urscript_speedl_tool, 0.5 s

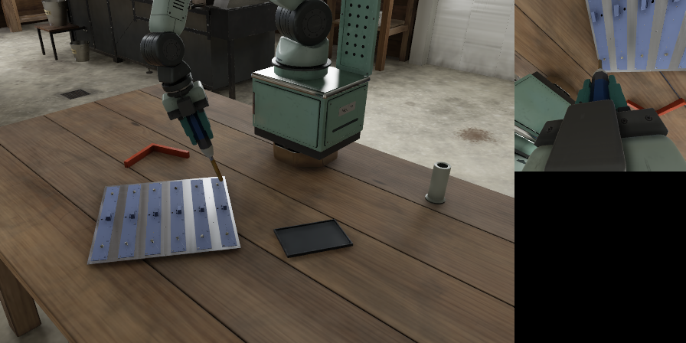R -135 453 1001, 31 95 8, -93 32 -16, 31. Camera 609, 0 48 88, 100 0 0

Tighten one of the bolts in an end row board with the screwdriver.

speedl(in_tool([0.001, 0.017, 0.001, 0.00, 0.00, 0.00]), a=5)
rq_move(255)
